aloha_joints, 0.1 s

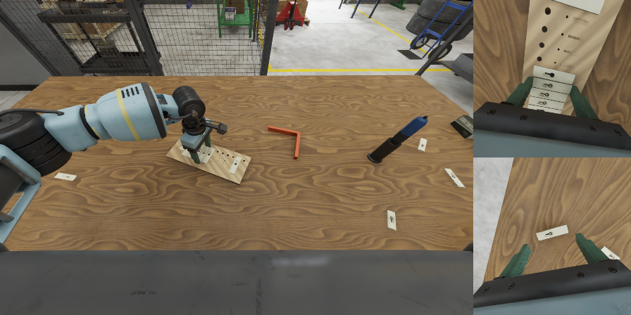R joints 50 102 -54 66 119 -65 11, 289 -770 816, 3 3 -100, 76 65 4, 88. L joints 110 27 -92 87 -99 83 -51, 553 125 785, 0 0 -100, -92 38 0, 72. Torso joints 359. Base. Head 0 55. Camera 203 0 1249, 57 0 -82, 0 -100 0
[1.924, 0.471, -1.603, 1.520, -1.727, 1.455, -0.898, 0.65, 0.874, 1.786, -0.944, 1.159, 2.080, -1.129, 0.196, 0.80, 0.359, 0.000, 0.000, 0.000, -0.001, 0.959]

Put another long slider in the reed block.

[1.924, 0.467, -1.602, 1.511, -1.727, 1.456, -0.903, 0.62, 0.874, 1.786, -0.944, 1.160, 2.080, -1.129, 0.197, 0.80, 0.359, 0.000, 0.000, 0.000, -0.002, 0.959]
